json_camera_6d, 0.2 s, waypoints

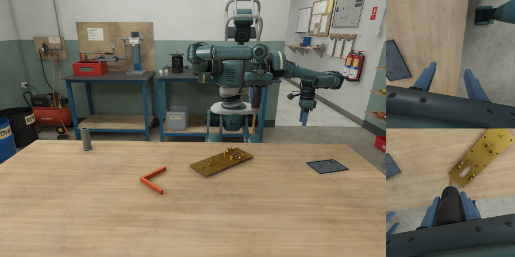R 278 -124 1130, 0 93 36, -100 2 -5, 37. L 563 -36 1313, -1 93 36, 20 -36 91, 55. Base. Camera 1347, 0 -93 -37
{"right": {"position": [0.278, -0.124, 1.130], "rotation": [0.054, 0.360, -0.931, -0.999, 0.016, -0.051], "gripper": 0.037}, "left": {"position": [0.563, -0.036, 1.313], "rotation": [-0.980, -0.079, 0.184, 0.201, -0.355, 0.913], "gripper": 0.055}, "base": [0.000, 0.000, 0.000]}

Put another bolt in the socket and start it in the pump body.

{"right": {"position": [0.278, -0.125, 1.130], "rotation": [0.054, 0.360, -0.931, -0.999, 0.016, -0.051], "gripper": 0.027}, "left": {"position": [0.564, -0.028, 1.305], "rotation": [-0.966, -0.101, 0.240, 0.260, -0.350, 0.900], "gripper": 0.052}, "base": [0.000, 0.000, 0.000]}
